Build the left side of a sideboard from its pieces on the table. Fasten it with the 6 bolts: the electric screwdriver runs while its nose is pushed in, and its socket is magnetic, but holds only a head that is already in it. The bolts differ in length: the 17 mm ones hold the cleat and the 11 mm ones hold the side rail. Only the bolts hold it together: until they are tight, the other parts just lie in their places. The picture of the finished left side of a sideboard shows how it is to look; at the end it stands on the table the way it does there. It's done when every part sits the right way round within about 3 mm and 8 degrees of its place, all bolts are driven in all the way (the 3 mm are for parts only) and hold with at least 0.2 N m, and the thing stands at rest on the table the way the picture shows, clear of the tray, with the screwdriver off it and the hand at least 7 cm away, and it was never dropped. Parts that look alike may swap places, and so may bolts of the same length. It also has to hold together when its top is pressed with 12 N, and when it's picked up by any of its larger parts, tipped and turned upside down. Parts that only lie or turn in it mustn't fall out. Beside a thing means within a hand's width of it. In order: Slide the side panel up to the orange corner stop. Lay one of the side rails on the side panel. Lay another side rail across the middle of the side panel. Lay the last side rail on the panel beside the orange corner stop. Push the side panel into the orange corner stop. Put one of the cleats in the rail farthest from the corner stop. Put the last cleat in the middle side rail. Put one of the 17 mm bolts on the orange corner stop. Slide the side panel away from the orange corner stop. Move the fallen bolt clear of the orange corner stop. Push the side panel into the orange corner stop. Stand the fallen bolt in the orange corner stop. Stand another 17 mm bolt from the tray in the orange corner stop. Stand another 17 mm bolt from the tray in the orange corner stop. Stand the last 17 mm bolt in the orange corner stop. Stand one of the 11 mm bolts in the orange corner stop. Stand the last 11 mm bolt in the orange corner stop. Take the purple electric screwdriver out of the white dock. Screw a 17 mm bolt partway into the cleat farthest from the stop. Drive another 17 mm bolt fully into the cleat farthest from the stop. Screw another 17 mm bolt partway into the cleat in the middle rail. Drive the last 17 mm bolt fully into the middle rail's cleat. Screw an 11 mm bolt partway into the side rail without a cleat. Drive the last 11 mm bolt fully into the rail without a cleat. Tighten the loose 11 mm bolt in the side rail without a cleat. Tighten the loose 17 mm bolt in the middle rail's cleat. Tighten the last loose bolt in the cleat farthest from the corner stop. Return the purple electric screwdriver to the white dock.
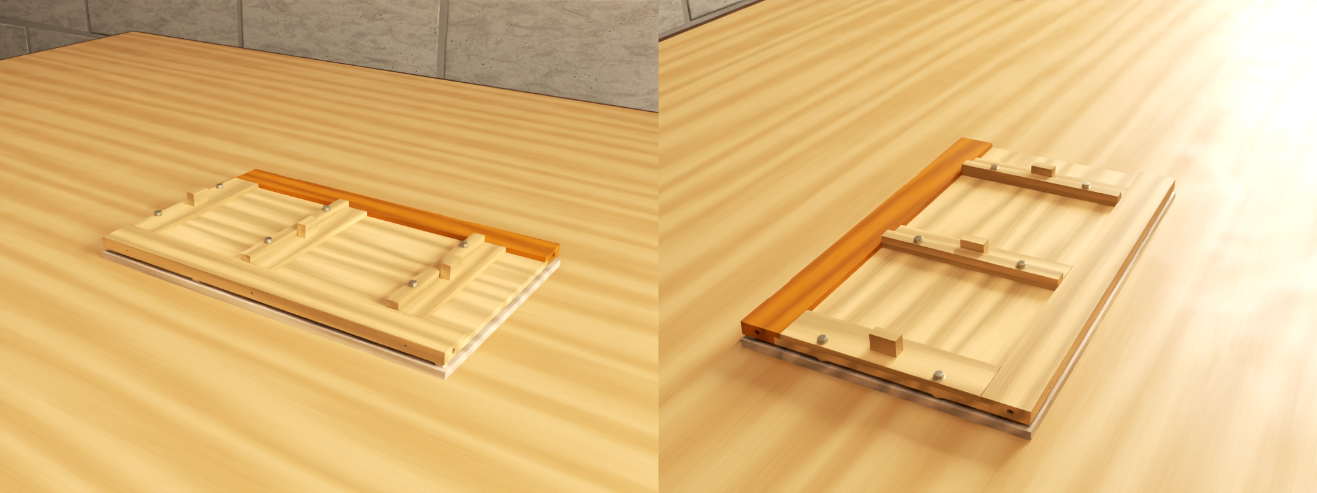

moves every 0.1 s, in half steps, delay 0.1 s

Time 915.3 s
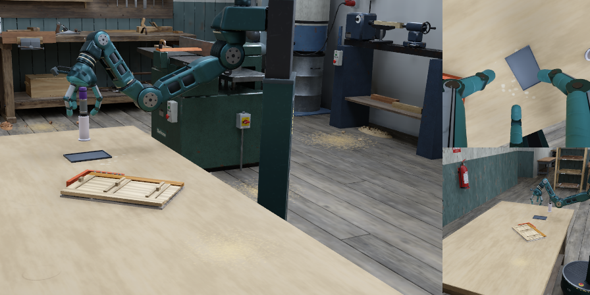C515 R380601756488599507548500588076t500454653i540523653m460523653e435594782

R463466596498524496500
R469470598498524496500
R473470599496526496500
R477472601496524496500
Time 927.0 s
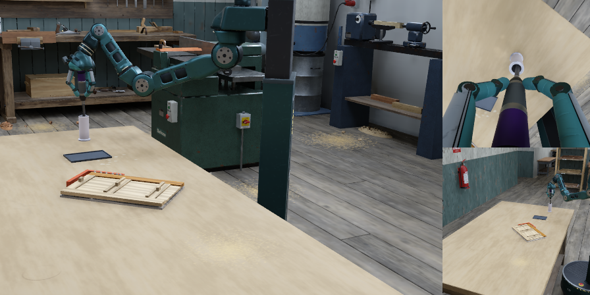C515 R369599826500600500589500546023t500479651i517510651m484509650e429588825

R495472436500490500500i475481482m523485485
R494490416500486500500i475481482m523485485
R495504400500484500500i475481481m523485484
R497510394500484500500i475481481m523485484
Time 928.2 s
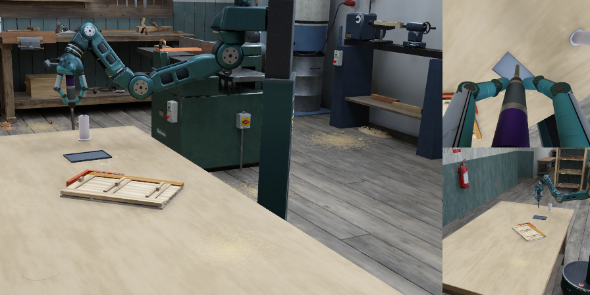C515 R372598770501600500571499570023t500479651i517510651m484509650e429587792

R535510400498484500500i475481481
R539512402498484500500i475481481
R543512404500484500500i475481481
R549512405500484500500i475481481m523486485
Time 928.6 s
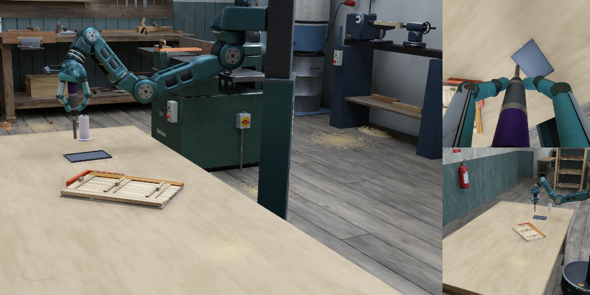C515 R379600749501600500562500579023t500479651i517510651m484509650e433588780

R553512407500482502500i475481481m523486485
R556514409498482502500i475481481m523486485
R558512411498484500500t501524487i475481481m523486485
R562512415500484500500i475480481m523486485
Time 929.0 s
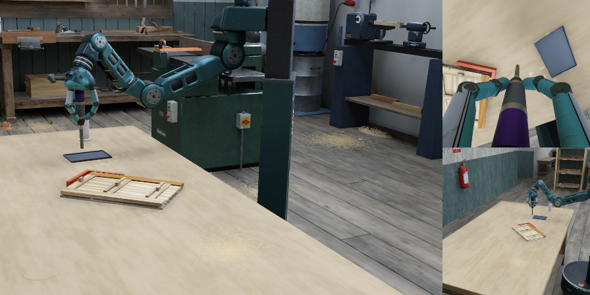C515 R390604729500600500552500586023t500479651i517510651m484509650e440591769

R560510421500484500500i475480481m523486485
R557508431500486500500i475480481m523486485
R544506450500490500500t501524487i475480481m523486485
R528504469498494500500t501524487i475480481m523486485
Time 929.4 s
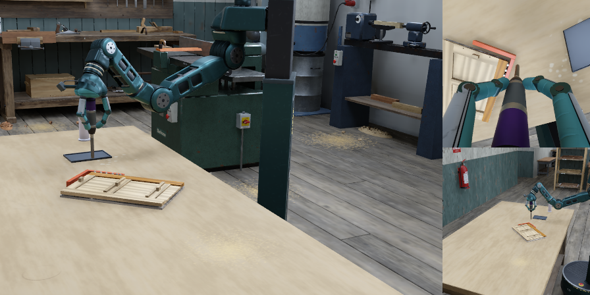C515 R402606712500600501542499591023t500479651i517510651m484509650e447592759

R515500485t501524487i475480481m523486485
Rt501524487i475480481m522486485
Rt501524487i475480481m522486485
Rt501524487i475480481m522486485
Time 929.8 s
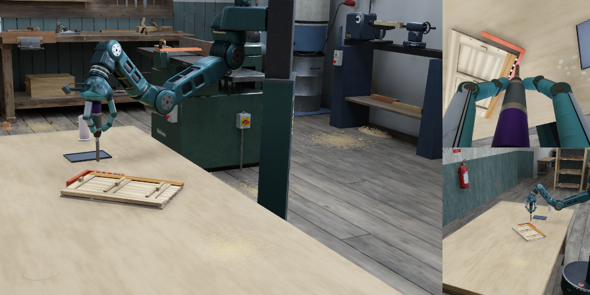C515 R406607708500600500539500592023t500479651i517510651m484509650e450593757

Rt501524487i475480481m522486485
Rt501524487i475480481m522486485
R500498500502498500500i475480481m522486485
Rt501524487i475480481m522486486
R500498500500500500500t501524487i475480481m522486486
Rt501524487i475480481m522486486
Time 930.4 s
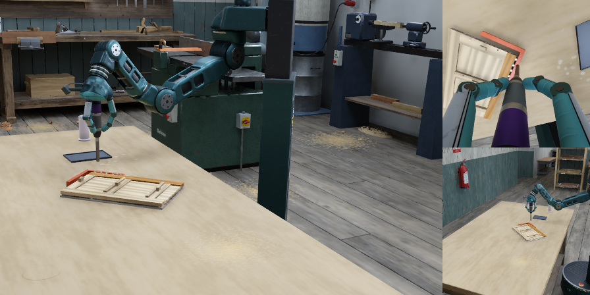C515 R406607708500600501539499592023t500479651i517510651m484509650e449592757

Rt501524487i475480481m522486486
Rt501524487i475480481m522486486
Rt501524487i475480481m522486486
Rt501524487i475480481m522486486
Rt501524487i475480481m522486486
Rt501524487i475480481m522486486
Rt501524487i475480481m522486486
Rt501524487i475480481m522486486
Rt501524487i475480481m522486486
Ri475480481m522486486
Ri475480481m522486486
Rt501524486i475480481m522486486
Rt501524486i475480481m522486486
Rt501524486i475479481m522486486
Rt501524486i475479481m522486486
Rt501524486i475479481m521486486
Rt501524486i475479481m521486486
Rt501524486i475479481m521486486
Rt501524486i475479481m521486486
Rt501524486i475479480m521486486
Ri475479481m521486487
Ri475479481m521486487
Ri475479481m521486487
Rt501524486i475479480m521486486
Rt501524486i475479480m521486486
Rt501524486i475479480m521486486
Rt501524486i475479480m521486486
Rt501524486i475479480m521487486
R498506502498500500500t501525486i475479480m521487486
R492516502496500500500t501525486i475479480m521487486
R488526503494500498500t501525486i475479480m521487486
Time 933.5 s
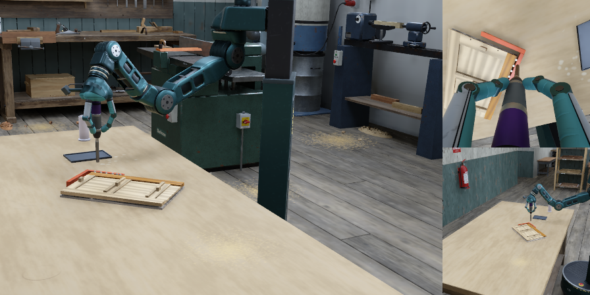C515 R406608708500600500539500592023t500479651i517510651m484509650e449593757

R486532501494498498500t501524486i475479480m521487486
R490528500t501524486i475479480m521487486
R498524500498500500500t501525486i475479480m521487486
R502518502t501525486i475479480m521487486
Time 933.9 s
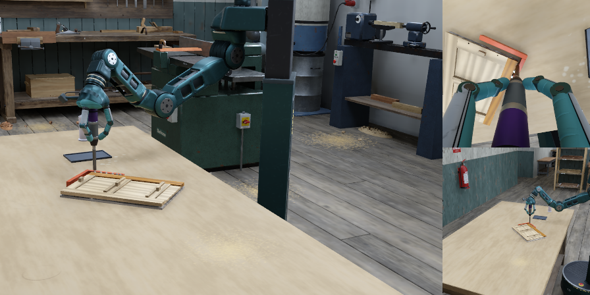C515 R403614708501600496538503592023t500479651i517510651m484509650e449596760

R502518502t501525486i475479481m521487487
R502522502t501524487i475479481m521487487
R500522502t501524487i475479481m521487487
Rt501524487i475479481m521487487
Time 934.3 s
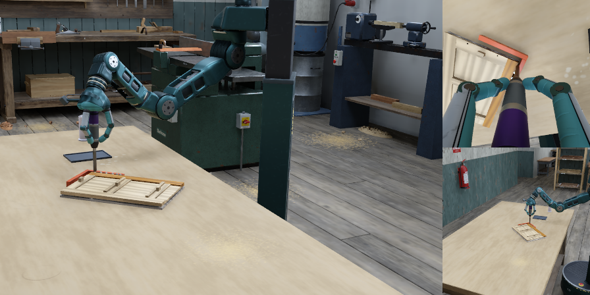C515 R404616708500600495538504592023t500479651i517510651m484509650e450598761

Rt501524487i476479481m521487487
R498512500t501524487i475479481m520487487
R502504500t501524487i475479481m520487487
R502492500t501524487i475479481m520487487
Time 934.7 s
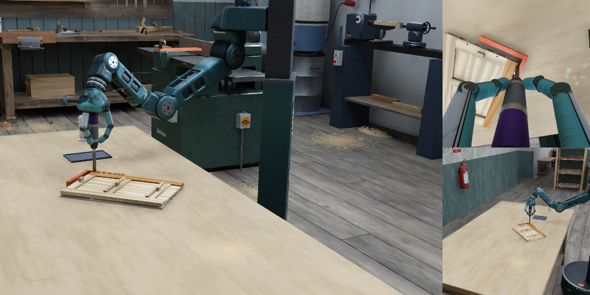C515 R403616708500600495538504592023t500479651i517510651m484509650e450599761

R500480500t501524487i475479481m520487487
R500468502t501524486i475479480m520487487
R504454502t501525486i475478480m520487487
R508456502t501525486i475478480m520487487
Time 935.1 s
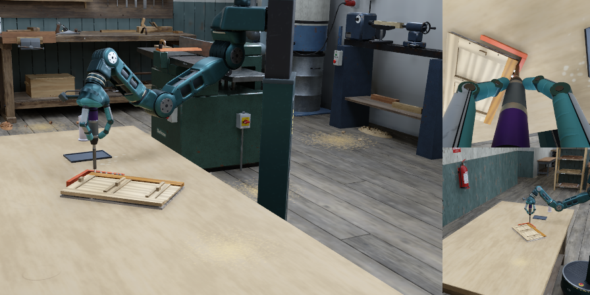C515 R403612708501600496539503592023t500479651i517510651m484509650e449596760

R510464502t501525486i475478480m520487487
R506478502t501525486i475478480m520487487
Rt501525486i475478480m520487487
Rt501525486i475478480m520487487
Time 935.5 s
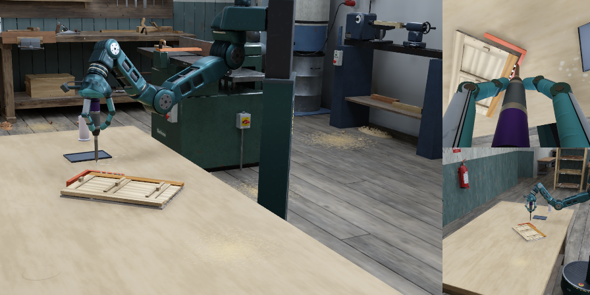C515 R405606708501600496539503592023t500479651i517510651m484509650e448593759

Rt501525486i475478480m520487487
Rt501525486i475478480m520487487
Rt501525486i475478480m520487487
Rt501525486i475478480m520487487
Rt501525486i475478480m520487487
Rt501525486i475478480m520487487
Rt501525486i475478480m520487487
Rt501525486i475478480m520487487
Rt501525486i475478480m520487487
Rt501525486i475478480m520487487
Rt501525486i475478480m520487488
Rt501525486i475478480m520487488
R506496496500498500500t501525486i475478480m520487488
R513494489500496500500t501525486i475478480m520487487
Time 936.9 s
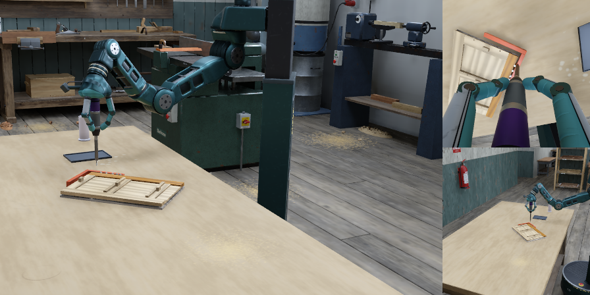C515 R405606708501600496539503592023t500479651i517510651m484509650e448593759

R531490478500492500500t501525486i475478480m520487487
R546488466500490500500t501525486i475478480m520487487
R562490455500486500500t501525486i475478480m520487488
R575494446500482500500t501525486i475478480m520487488
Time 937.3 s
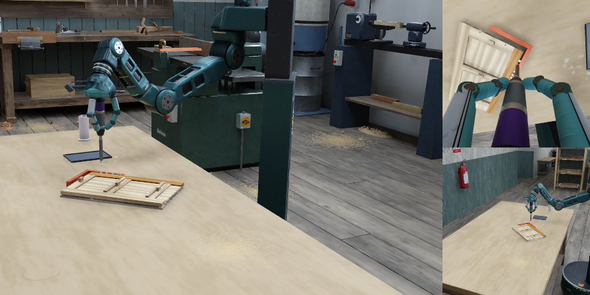C515 R411604704501600496534503594023t500479651i517510651m484509650e451592756

R585498444500480500500t501525486i475478480m520487488
R587500446500480500500t501525486i475478480m520487488
R590500450500480498500t501525486i475478480m520487488
R590500452500480498500t501525486i475478480m520487488
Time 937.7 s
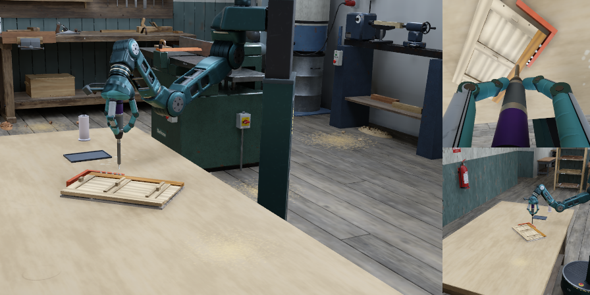C515 R427604692501600497521503598023t500479651i517510651m484509650e459593748

R592500457498480500500t501525486i475478480m520487488
R594500461498480500500t501525486i475478480m520487488
R589502468500480500500t501525486i475478480m519487488
R575506474500484500500t501525486i476478480m519487488
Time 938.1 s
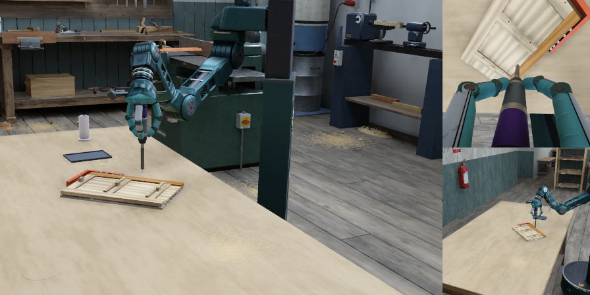C515 R447605683502600496506504600023t500479651i517510651m484509650e469595743

R555510483500488498500t501525486i476478480m519487488
R536510490500492498500t501525486i476478480m519487488
R520506495t501525486i476477480m519487488
Rt501525486i476477480m519487488
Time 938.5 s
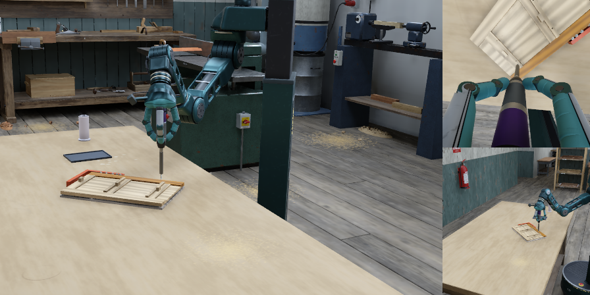C515 R459607679503600497497503600023t500479651i517510651m484509650e476597740

Rt501525486i476477480m519487488
Rt501525486i476477480m519487488
Rt501525486i476477480m519487488
Rt501525486i476477480m519487488
R500498500t501525486i476477480m519487488
Rt501525486i476477480m519487488
Rt501525486i476477480m519487488
Rt501525486i476477480m519487488
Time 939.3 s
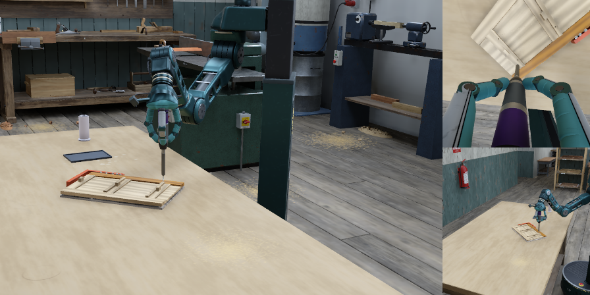C515 R460607678503600497496503600023t500479651i517510651m484509650e477597740

Rt501525486i476477480m519487488
Rt501525486i476477480m519487488
Rt501525486i476477480m519487488
Rt501525486i476477480m519487488
Rt501525486i476477480m519487488
Rt501525486i476477480m519487488
Rt501525486i476477480m519487488
Rt501525486i476477480m519488488
Rt501525486i476477480m519488488
Rt501525486i476477480m519488488
Rt501525486i476477480m519488488
Rt501525486i476477480m519488488
Rt501525486i476477480m519488488
Rt501525486i476477480m519488488
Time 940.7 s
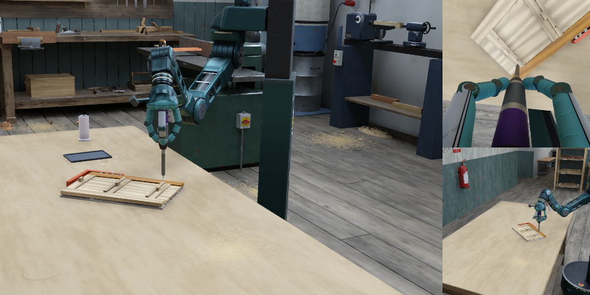C515 R460607679503600497496503600023t500479651i517510651m484509650e477597740

Rt501525486i476477480m519488488
Rt501525486i476477480m519488488
Rt501525486i476477480m519488488
Rt501525486i476477480m519488488
Rt501525486i476477480m519488488
Rt501525486i476477480m519488488
Rt501525486i476477480m519488488
Rt501525486i476477480m519488488
Rt501525486i476477480m519488489
Rt501525486i476477480m519488489
Rt501525486i476477480m518488489
Rt501525486i476477480m518488488
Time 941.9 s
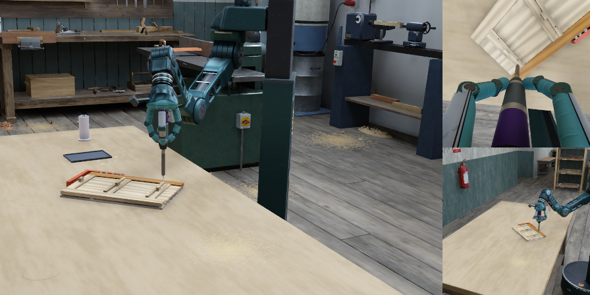C515 R460607678503600497496503600023t500479651i517510651m484509651e477597740

Rt501525486i476477480m518488489
Rt501525486i476477480m518488489
R496502498t501525486i476477480m518488489
R492504496t501525486i476477480m518488489
R490508495t501525486i476476480m518488489
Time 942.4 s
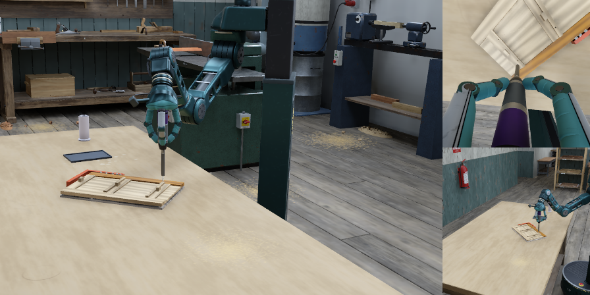C515 R460608678503600497496503600023t500479651i517510651m484509650e476597740

R492510494t501525486i476476480m518488489
R494510496t501525486i476476480m518488489
R498508500t501525486i476476480m518488489
R500510502t501525486i476476480m518488489
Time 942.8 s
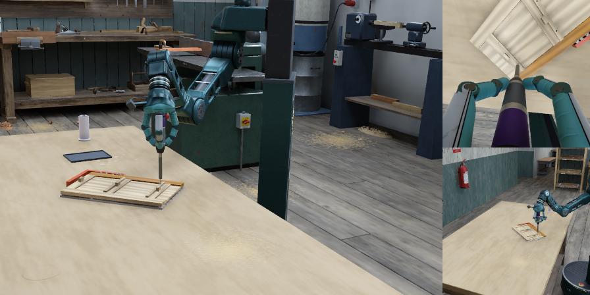C515 R458610677503600497496503600023t500479651i517510651m484509650e476597741

R500514502t501525486i476476479m518488488
R500516502t501524487i476476480m518488489
R500516502500498500500t501524487i476476480m518488489
Rt501524487i476476480m518488489
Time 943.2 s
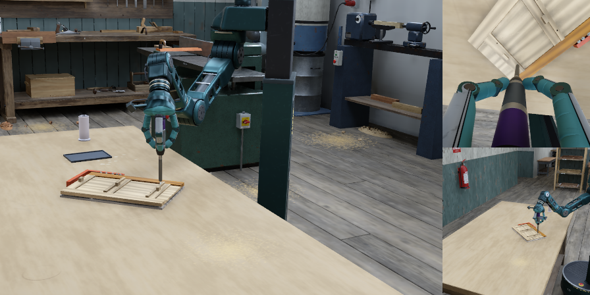C515 R458612677503600497496503600023t500479651i517510651m484509650e476599741

R502502502500500500500t501525486i476476480m518488489
Rt501525486i476476480m518488489
Rt501524487i476476480m518488489
Rt501524487i476476480m518488489
Rt501525486i476476480m518488489
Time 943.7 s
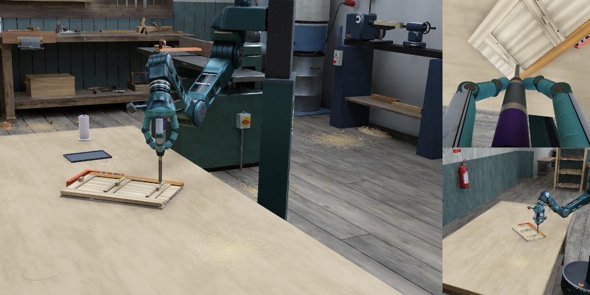C515 R458612677502600496496504600023t500479651i517510651m484509650e476599742

Rt501525486i476476480m518488489
Rt501524486i476476479m518488489
Rt501524487i476476480m518488489
Rt501524486i476476479m518488489
Rt501525486i476476480m518488489
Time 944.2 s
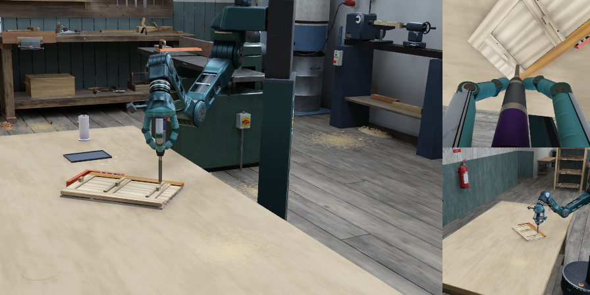C515 R458612677502600496496504600023t500479651i517510651m484509650e476599742

Rt501525486i476476479m518488489
Rt501524486i476476479m518488489
Rt501524486i476476479m518488489
Rt501524486i476476479m517488489
R500506500t501524486i476476479m517488489
R500508500t501524486i476476479m517488489
R500508500t501524487i476476480m517488490
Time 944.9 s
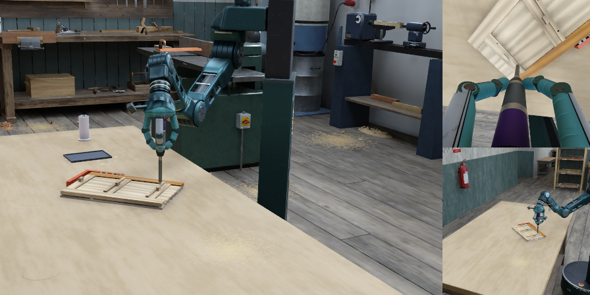C515 R458613677502600496496504600023t500479651i517510651m484509650e476600742

R500510500t501524487i476476480m517488489
Rt501524487i476476480m517488489
Rt501524487i476476480m517488490
R500510500t501524487i476476480m517488490
